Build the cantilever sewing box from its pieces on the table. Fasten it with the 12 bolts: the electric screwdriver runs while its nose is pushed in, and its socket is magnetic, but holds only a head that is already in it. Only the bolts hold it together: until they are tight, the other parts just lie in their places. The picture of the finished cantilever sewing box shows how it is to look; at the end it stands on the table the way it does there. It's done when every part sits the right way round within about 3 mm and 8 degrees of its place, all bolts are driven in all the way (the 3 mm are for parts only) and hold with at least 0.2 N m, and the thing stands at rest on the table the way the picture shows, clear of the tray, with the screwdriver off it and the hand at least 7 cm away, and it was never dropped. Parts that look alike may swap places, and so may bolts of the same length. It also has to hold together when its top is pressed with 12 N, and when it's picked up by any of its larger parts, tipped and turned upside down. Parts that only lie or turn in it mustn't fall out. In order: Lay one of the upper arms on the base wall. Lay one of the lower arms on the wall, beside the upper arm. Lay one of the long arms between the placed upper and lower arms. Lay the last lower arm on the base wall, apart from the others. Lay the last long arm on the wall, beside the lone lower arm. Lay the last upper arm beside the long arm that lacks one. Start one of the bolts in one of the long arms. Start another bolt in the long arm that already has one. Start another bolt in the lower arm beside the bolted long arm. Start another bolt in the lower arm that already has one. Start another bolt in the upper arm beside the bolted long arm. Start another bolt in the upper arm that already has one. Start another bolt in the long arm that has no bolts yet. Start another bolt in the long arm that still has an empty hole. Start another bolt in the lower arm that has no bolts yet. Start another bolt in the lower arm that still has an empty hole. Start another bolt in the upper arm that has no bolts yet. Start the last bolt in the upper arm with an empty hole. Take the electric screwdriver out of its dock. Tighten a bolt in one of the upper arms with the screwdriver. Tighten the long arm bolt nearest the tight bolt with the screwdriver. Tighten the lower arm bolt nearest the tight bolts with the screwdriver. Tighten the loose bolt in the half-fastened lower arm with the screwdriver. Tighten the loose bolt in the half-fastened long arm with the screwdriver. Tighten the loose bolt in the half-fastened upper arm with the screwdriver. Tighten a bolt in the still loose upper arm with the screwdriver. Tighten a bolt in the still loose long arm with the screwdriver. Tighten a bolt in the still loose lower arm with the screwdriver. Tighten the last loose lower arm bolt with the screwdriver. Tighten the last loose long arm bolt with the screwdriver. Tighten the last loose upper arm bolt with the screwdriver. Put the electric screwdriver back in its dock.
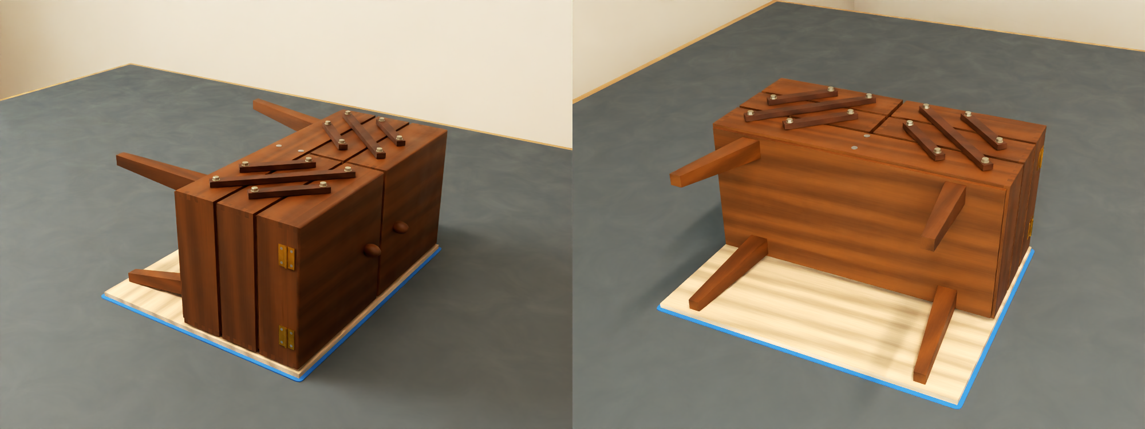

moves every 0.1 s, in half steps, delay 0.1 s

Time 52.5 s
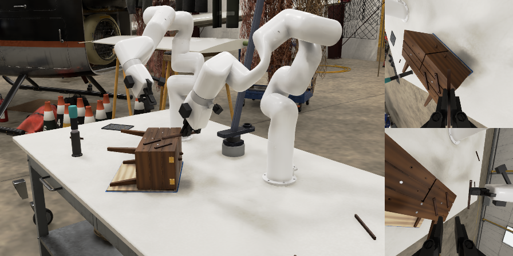C516 R462591643541571443542429443021e484521769 L494605605466582547545558432004e604524626

L457460594515498510500
L457464594515498510500
L458476587512498507500
L459490575509498505500
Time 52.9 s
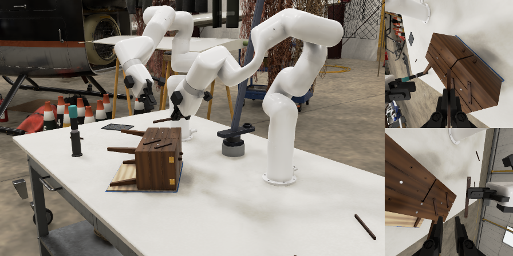C516 R462591643541571443542429443021e484521769 L485597625461574555542567439004e606525625

L462502562
L469508547
L478508531
L486506517
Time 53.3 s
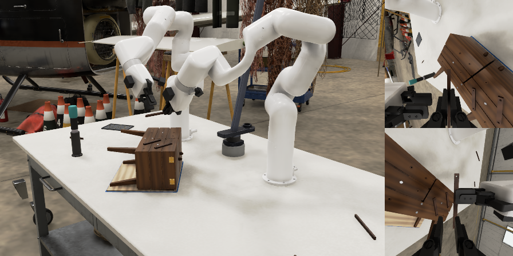C516 R462591643541571443542429443021e484521769 L477596639459571557542570442004e602523624

L492502509
hold
hold
hold
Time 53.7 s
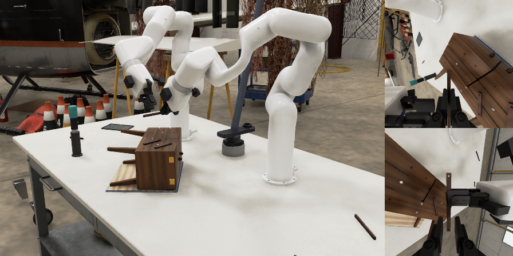C516 R462591643541571443541429443021e484521769 L476597641459571557541571443004e600523624

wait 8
R504506495
R510514490
R514520489
R513518487
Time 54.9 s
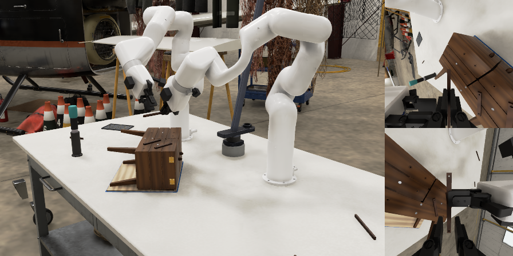C516 R463593643541571443541429443021e484521768 L476597641459571557541571443004e600523624

R510516488
R509514489
R505508491
R505508491
